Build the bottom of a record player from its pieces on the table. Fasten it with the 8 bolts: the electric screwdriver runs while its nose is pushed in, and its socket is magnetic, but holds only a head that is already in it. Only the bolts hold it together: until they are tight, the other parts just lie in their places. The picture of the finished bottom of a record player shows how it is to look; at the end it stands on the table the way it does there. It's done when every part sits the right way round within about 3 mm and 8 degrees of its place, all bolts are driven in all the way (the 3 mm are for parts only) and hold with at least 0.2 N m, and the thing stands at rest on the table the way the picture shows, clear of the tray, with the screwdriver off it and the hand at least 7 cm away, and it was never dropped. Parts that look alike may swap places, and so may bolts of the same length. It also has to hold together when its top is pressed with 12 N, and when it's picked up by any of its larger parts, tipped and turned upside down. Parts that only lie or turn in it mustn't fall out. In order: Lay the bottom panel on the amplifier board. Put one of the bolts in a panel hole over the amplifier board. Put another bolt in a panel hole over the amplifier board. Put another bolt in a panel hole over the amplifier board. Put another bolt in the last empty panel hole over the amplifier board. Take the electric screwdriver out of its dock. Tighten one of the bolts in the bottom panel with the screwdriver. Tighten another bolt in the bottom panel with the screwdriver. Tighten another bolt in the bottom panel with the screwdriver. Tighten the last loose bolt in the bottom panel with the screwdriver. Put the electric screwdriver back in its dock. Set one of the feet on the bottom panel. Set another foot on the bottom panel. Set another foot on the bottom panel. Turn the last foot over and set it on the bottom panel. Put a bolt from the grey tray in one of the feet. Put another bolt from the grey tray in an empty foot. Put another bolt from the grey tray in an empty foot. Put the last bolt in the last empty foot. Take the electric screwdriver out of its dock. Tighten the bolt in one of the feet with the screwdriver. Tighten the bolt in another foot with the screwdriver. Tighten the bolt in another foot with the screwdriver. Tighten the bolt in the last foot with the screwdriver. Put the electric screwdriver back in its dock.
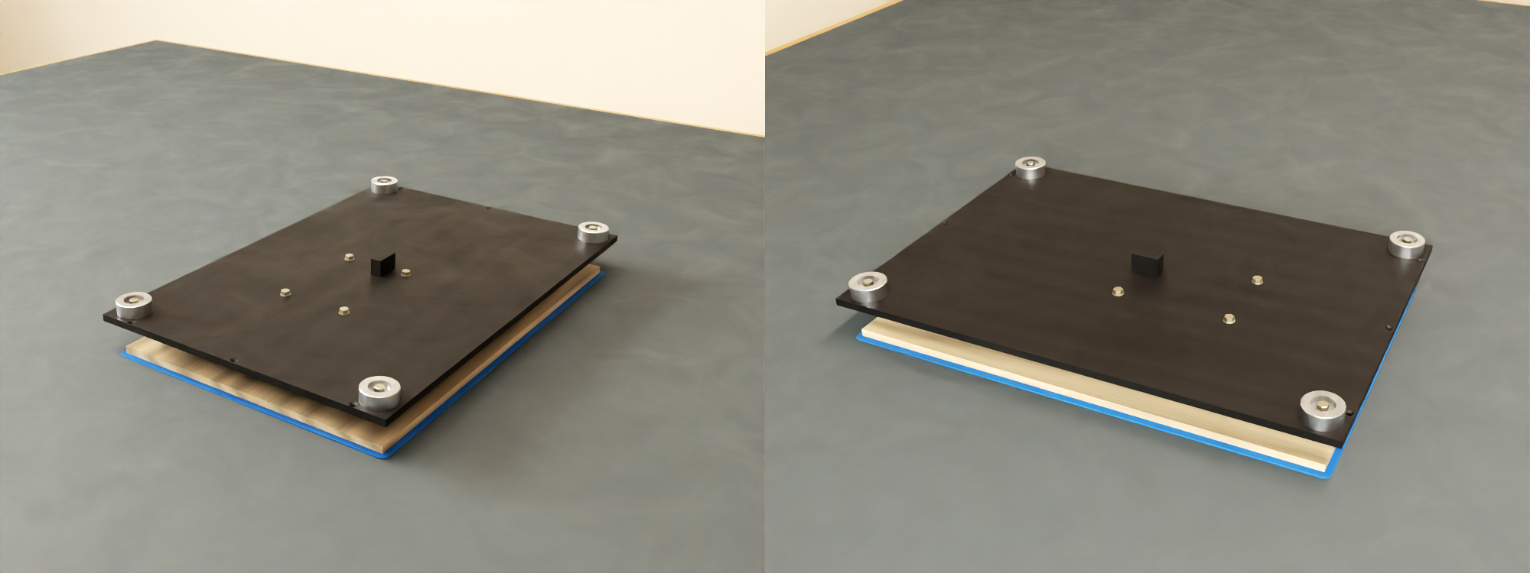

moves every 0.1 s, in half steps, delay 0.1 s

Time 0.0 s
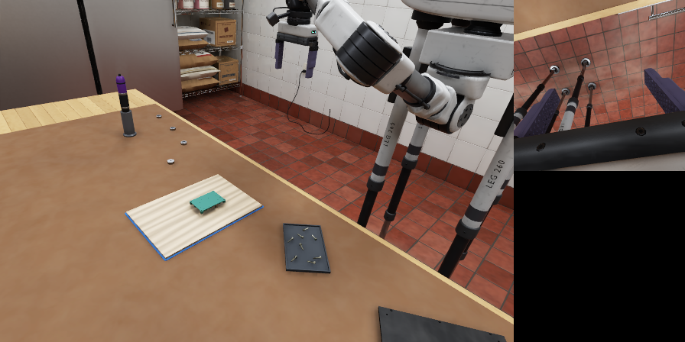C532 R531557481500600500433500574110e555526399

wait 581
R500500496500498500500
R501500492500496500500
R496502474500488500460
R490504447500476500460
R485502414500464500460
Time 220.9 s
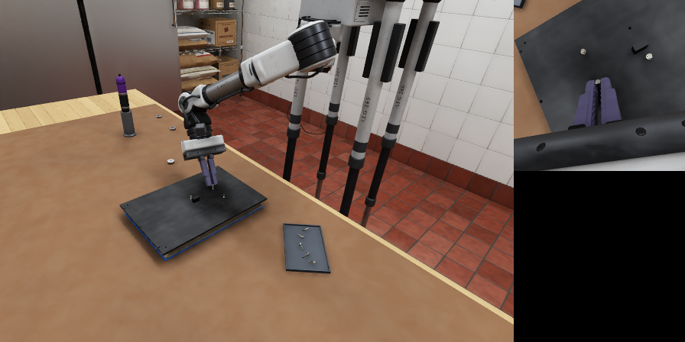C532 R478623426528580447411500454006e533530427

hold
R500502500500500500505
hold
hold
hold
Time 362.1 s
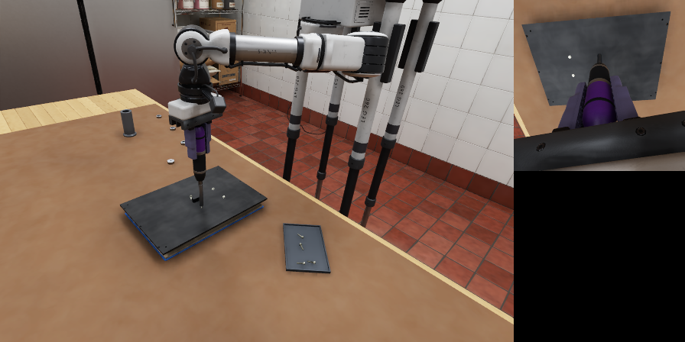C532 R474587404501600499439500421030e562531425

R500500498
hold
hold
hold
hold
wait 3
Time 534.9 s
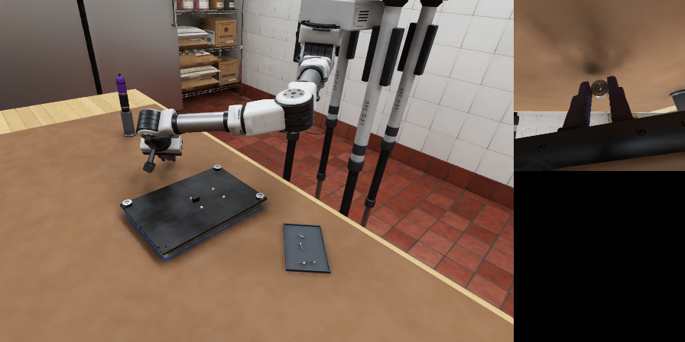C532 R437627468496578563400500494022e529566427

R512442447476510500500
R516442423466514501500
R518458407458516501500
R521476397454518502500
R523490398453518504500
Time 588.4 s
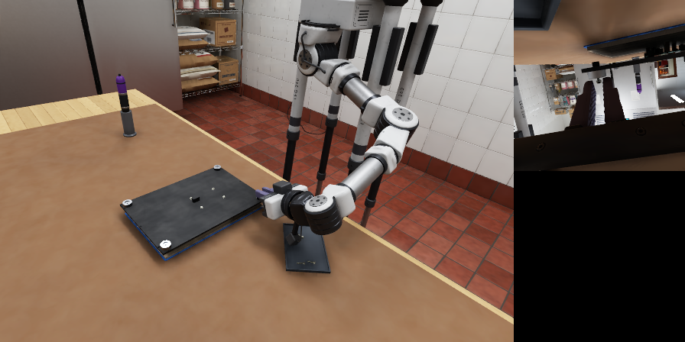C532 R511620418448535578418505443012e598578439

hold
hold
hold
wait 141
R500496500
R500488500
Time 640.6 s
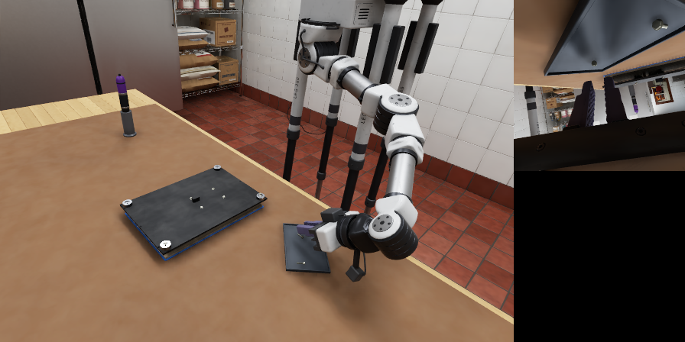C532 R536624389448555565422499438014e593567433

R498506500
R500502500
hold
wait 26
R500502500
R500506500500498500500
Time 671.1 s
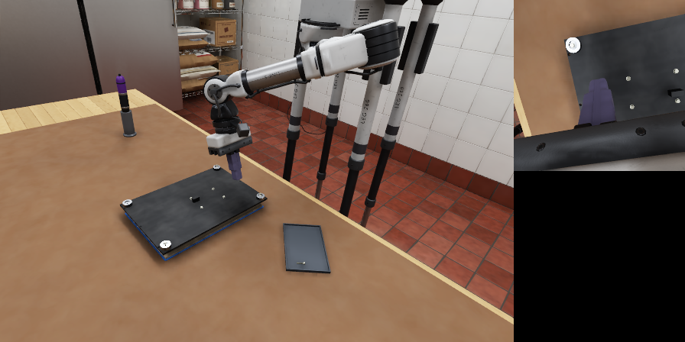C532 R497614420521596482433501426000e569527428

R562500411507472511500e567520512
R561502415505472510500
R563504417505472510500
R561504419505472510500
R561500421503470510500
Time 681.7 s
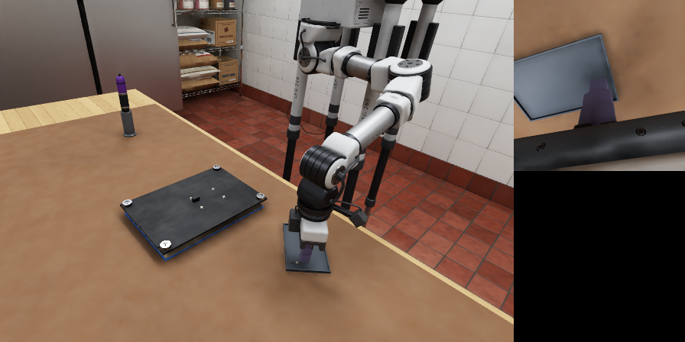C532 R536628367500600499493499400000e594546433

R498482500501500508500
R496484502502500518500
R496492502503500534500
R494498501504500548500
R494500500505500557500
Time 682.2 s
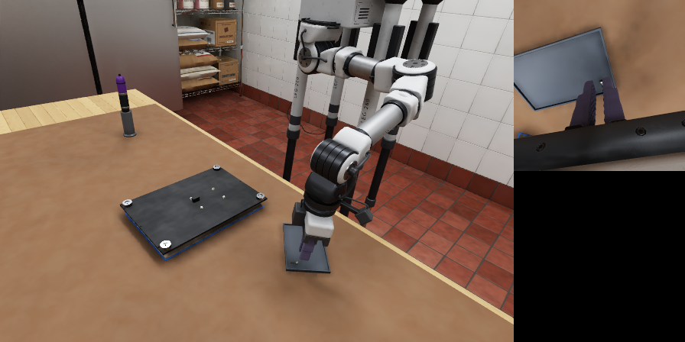C532 R535625367487599500493500400011e599548435

R492500499505500561500
R490502499505500565500
R490500499505500565500
R492500501505500561500
R492500501506500553500
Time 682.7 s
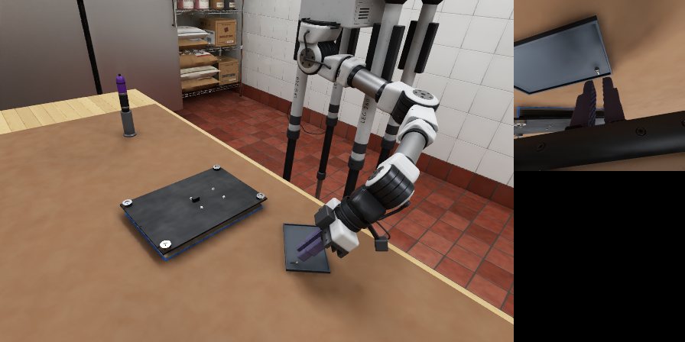C532 R532624367437578504493499400011e610569445

R496500502505500539500
R496500502502500524500
R498502502501500512500
R498506502
R498510500
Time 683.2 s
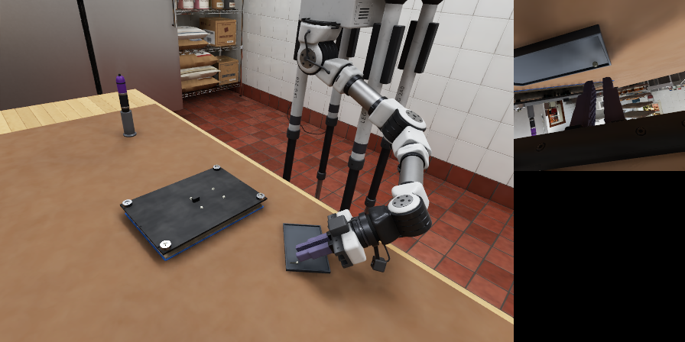C532 R531624367417555505493500400011e609583450

R498516500500500500500
R498512502
hold
R500500500
hold
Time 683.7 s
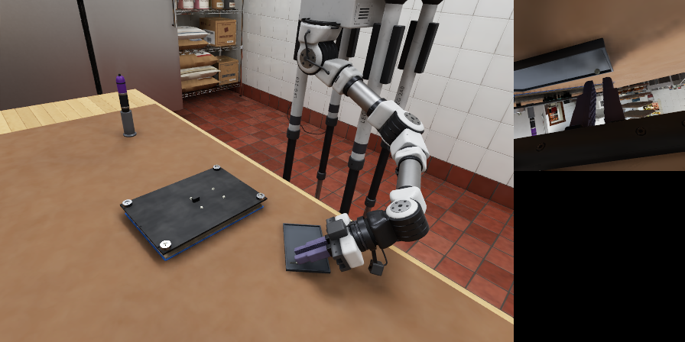C532 R531627368416555505493500400011e608584450

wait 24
R500502500
R500506498
R500512500
R500518500
R502518500
R502512500
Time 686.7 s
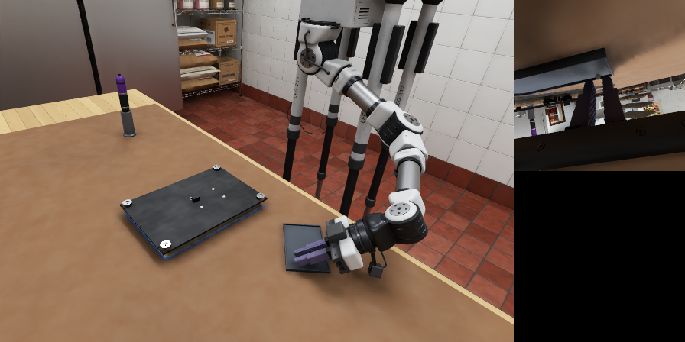C532 R531629368416555505493500400011e608585450

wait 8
R500506500500500498495
hold
hold
hold
hold
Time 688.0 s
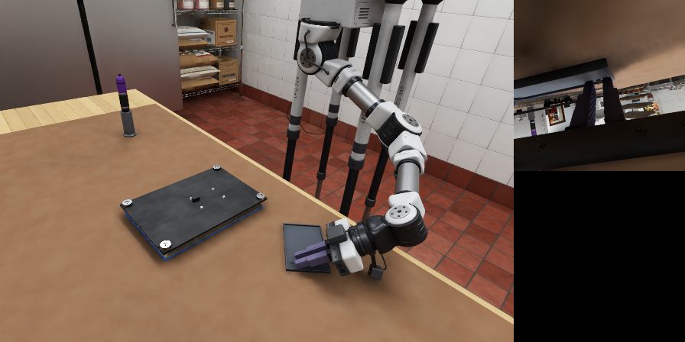C532 R531630367416555505493500400011e607586450

hold
R498502502
R498494502
R500486502
R502478500
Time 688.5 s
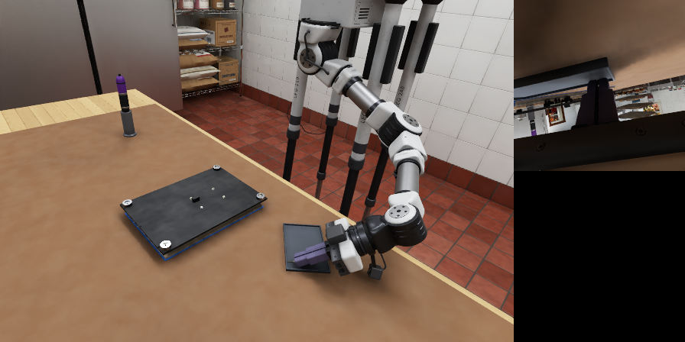C532 R531630368417555506493500400002e608586450

R502478500
hold
hold
hold
hold
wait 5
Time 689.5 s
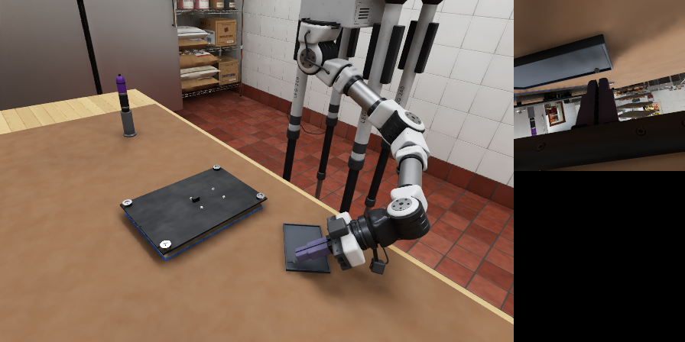C532 R531626368417555505493500400002e609584450

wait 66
R500498500500500500509
R500494500
R500488500
R496486502500504500500
R492490503500508502500
R490502503500510502500
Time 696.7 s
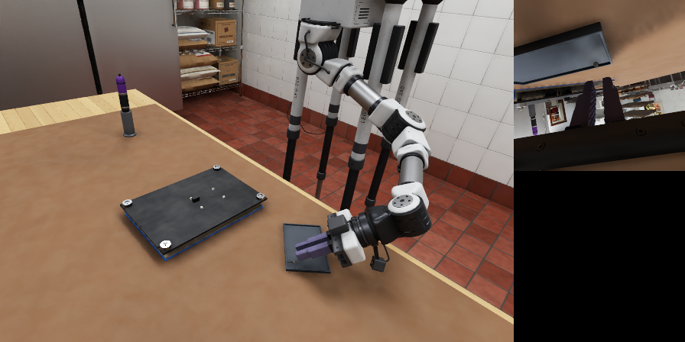C532 R531624368417555507492500400011e609583450

R492514501500508500500
R496520500500506498500
R498520502
R498512500500500500500
R500504500
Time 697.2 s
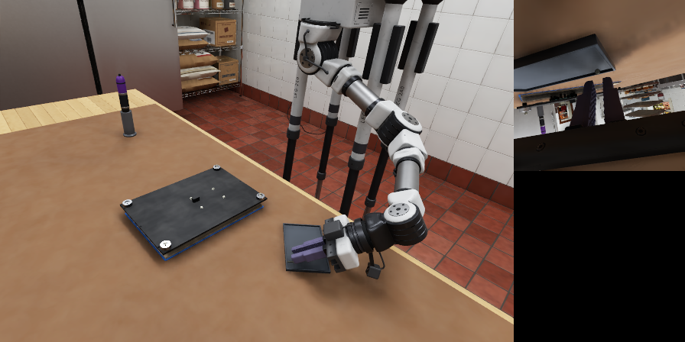C532 R529627368417555512486500401011e606584447

hold
hold
hold
hold
R500500500
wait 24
R500502500
R500504500
R500508500500498500500
R500512498500496500500
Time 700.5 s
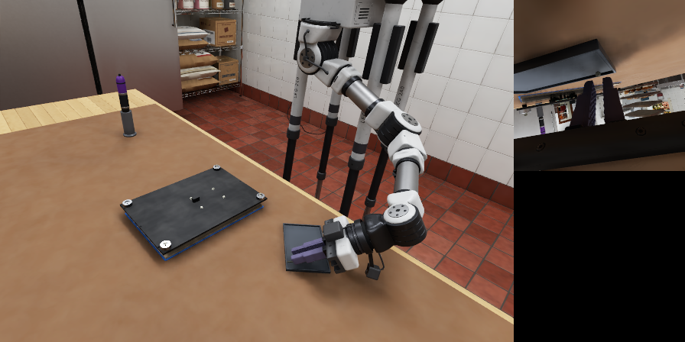C532 R529628368417555511486500401011e605584447

R500514498
R498510498500498500500
R498506500
hold
hold
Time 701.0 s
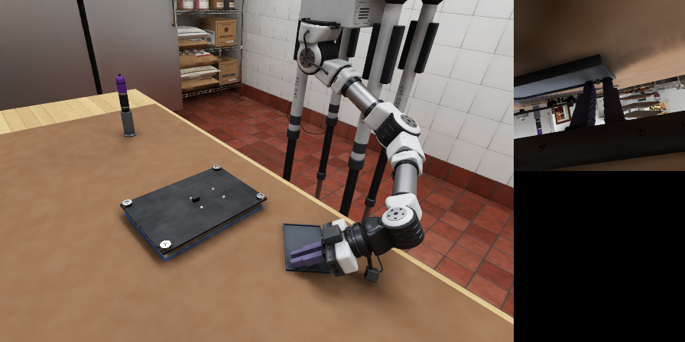C532 R529630368417555509489500401011e605586448

hold
hold
hold
hold
hold
R500504500500500500495
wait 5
R498502500
R500494500500500498497
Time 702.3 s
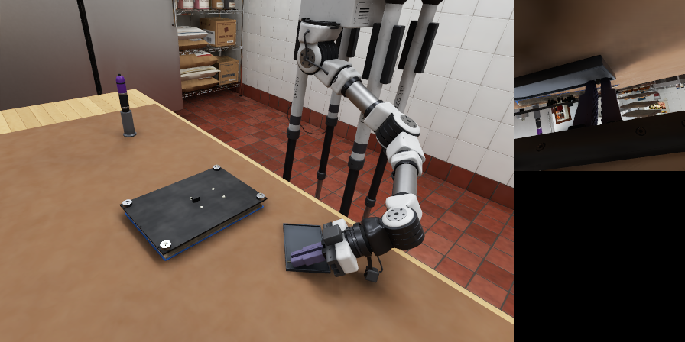C532 R529630368416554509489499401007e605586448

R500484500
R500478500
R500478500
hold
hold
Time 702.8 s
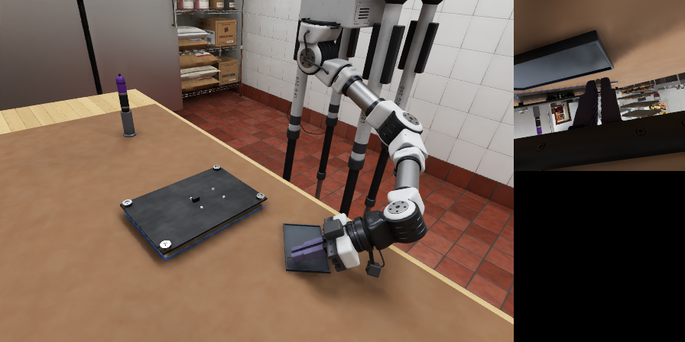C532 R529626368417555509489500401006e606584448

R500500500
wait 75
R498494502500502498500
R492484505498504496500
R471466512497512490500
R446450520496522480500
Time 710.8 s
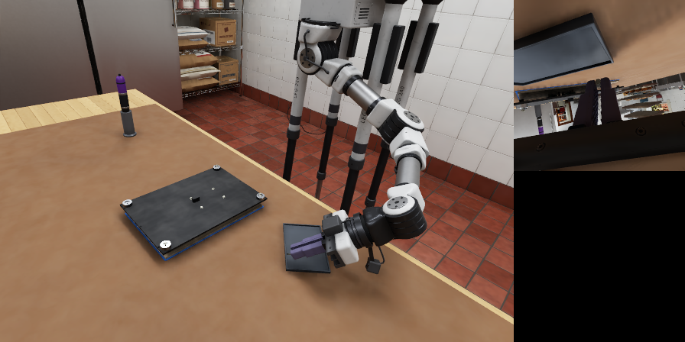C532 R528624369418557511487499401006e607582447

R421450528492532471500
R407466534489538465500
R399484538485542463500
R397494536483544462500
R397498536479544464500
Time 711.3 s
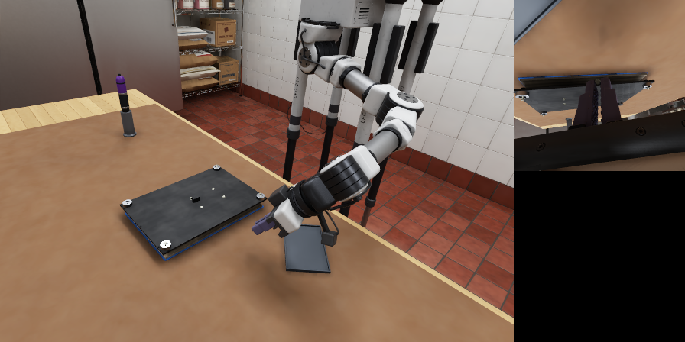C532 R509615376440576525460499409006e595567435

R401500538475544466500
R400498540473544468500
R398496540470544469500
R396496540468542473500
R398498540466542477500
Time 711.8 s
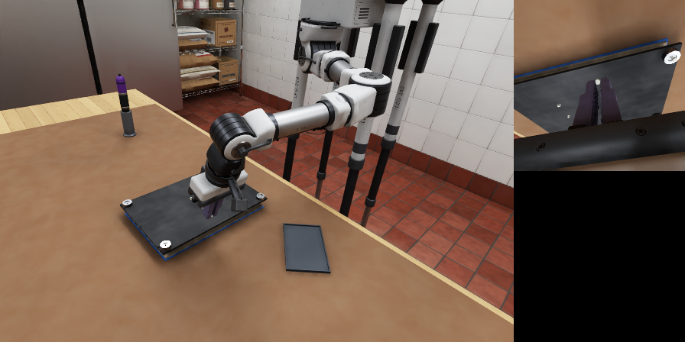C532 R479615386481596521424499435006e569553424

R400500540466544479500
R401498538463544481500
R397498538461544485500
R394498539459544487500
R396498540459542491500
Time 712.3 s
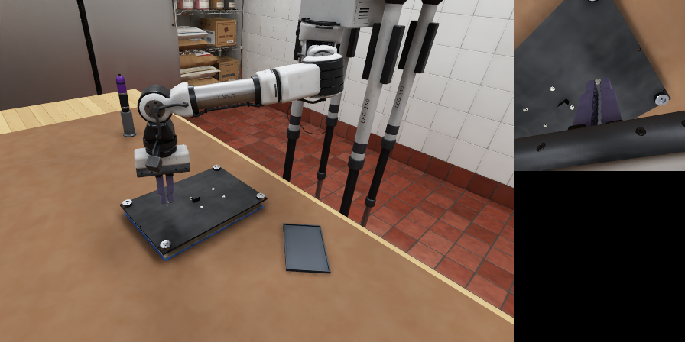C532 R453614396501600492405498470006e541543424

R403498538460542495500
R415500533466538497500
R432500524472530500500
R455510514480520500500
R475522508490510501500
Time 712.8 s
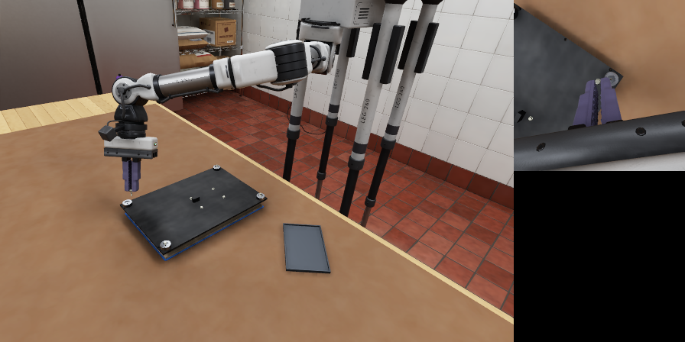C532 R431614404498592462400499503006e521539430

R488528503
R496524500
R498514500
hold
hold
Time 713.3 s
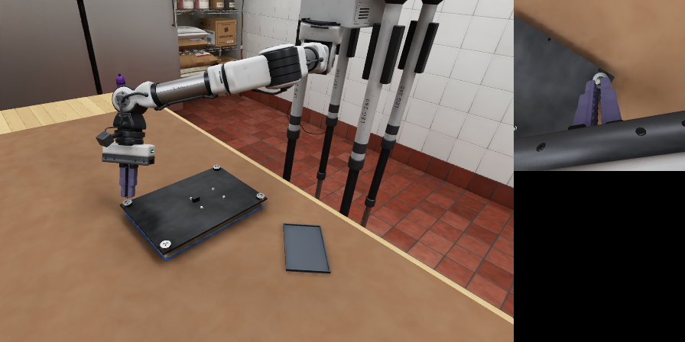C532 R428620404497591459400499505006e517542431

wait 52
R500502500
R498504500
R498506500
R498504500
R500504500
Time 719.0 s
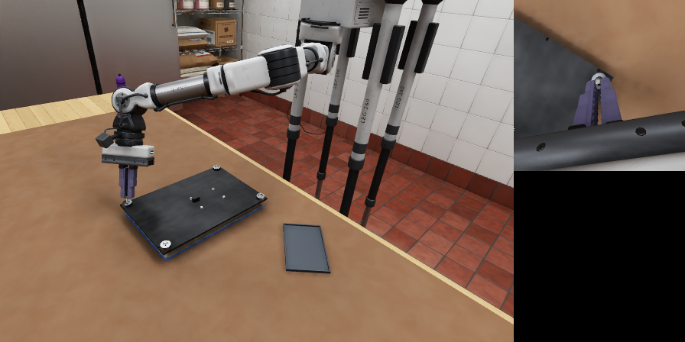C532 R428620404497591459400499505006e517542431

hold
hold
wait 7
R500502500
hold
R500504500
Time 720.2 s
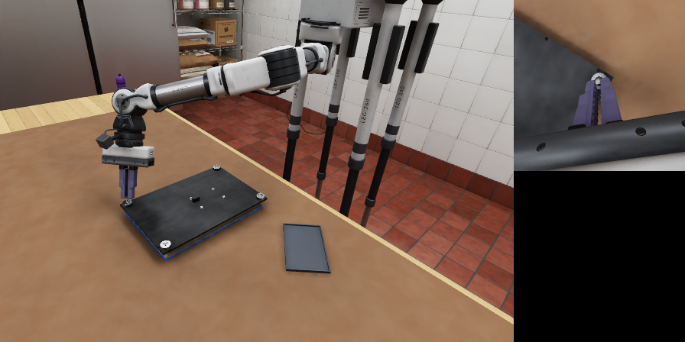C532 R428621404496591459400499505006e517543431

hold
hold
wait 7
R500502500
R500504500
R500504500500500500505
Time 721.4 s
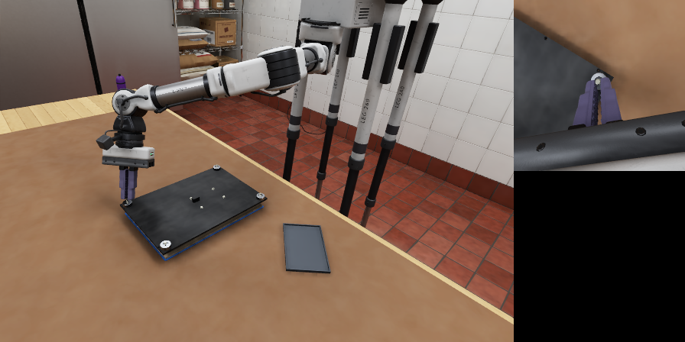C532 R428622404496591459400498505006e517543431

hold
hold
hold
hold
hold
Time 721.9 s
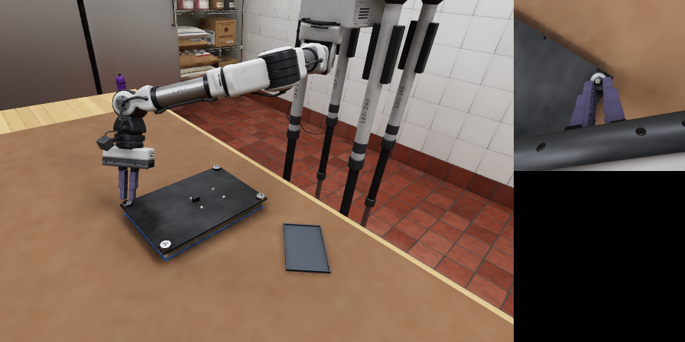C532 R428622404496591459400498505011e517543431

hold
hold
hold
hold
hold
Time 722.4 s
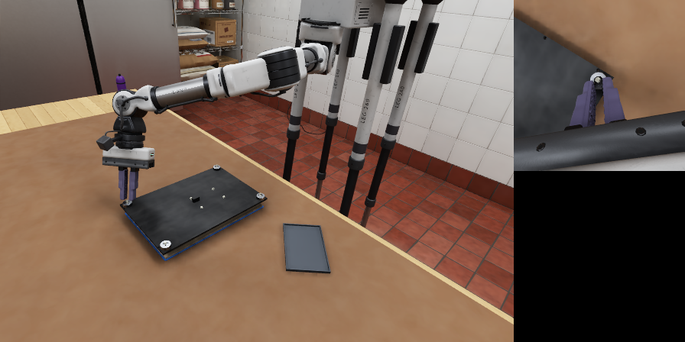C532 R428622404496591459400498505011e517543431

hold
hold
hold
hold
hold
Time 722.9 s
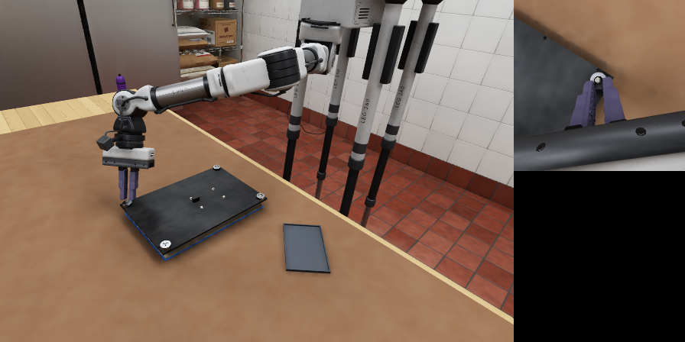C532 R428622404496591459400498505011e517543431

hold
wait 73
R500494500
R500486502500500500540
R497468516500500500540
R491450531502500500540
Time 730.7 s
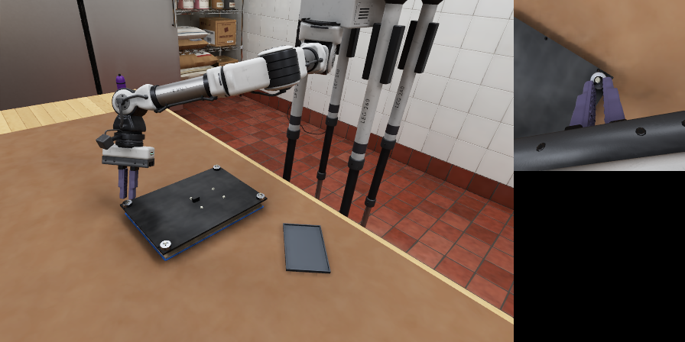C532 R428621404496591459400498505011e517542431

R481436555506500499540
R474430576508500499540
R466426592510500499527
R462422599510500499500
R462424599512500499500
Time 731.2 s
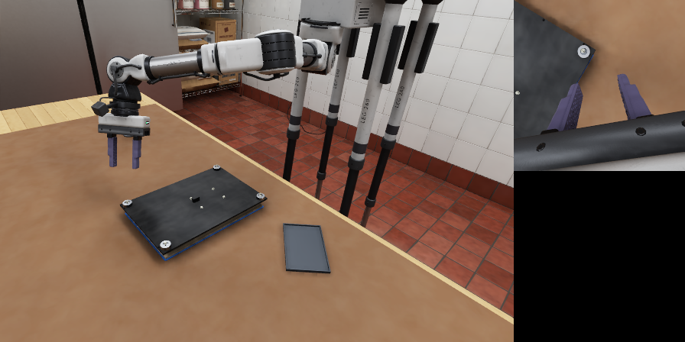C532 R423605420497593464400498505051e513534434

R462428599512500499500
R464428597512500499500
R464428597510500497500
R466430600510500497500
R465434605512500499500
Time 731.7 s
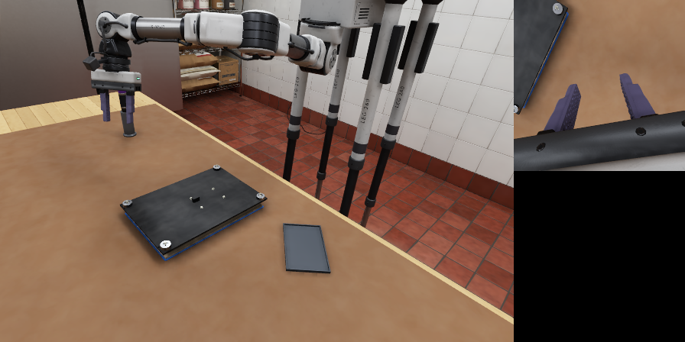C532 R412585445498596474400499505052e502526443

R467438608512500499500
R469444608510500499500
R467464608510500499500
R461484607512500499500
R461498605512500499500
